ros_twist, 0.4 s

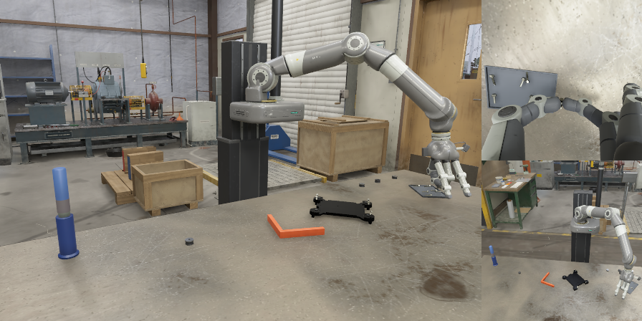R 658 392 47, 10 5 -99, 84 -54 5, 2, tips 0 -14 158, 30 114 166, 0 11 160, -30 110 168. Base. Camera 1342 -880 426, -84 50 -22, 51 86 0

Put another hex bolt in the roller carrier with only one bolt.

twist: {linear: {x: 0.011, y: -0.187, z: 0.055}, angular: {x: 0.47, y: -0.28, z: 0.26}}
gripper: {position: 0.000}
thumb: {thumb_x: 0.000, thumb_y: 0.000, thumb_z: 0.000}
index: {index_x: 0.000, index_y: 0.005, index_z: -0.006}
middle: {middle_x: 0.000, middle_y: 0.000, middle_z: 0.000}
ring: {ring_x: 0.000, ring_y: -0.007, ring_z: 0.003}
cmd_vel: {linear: {x: 0.000, y: 0.000}, angular: {z: 0.000}}
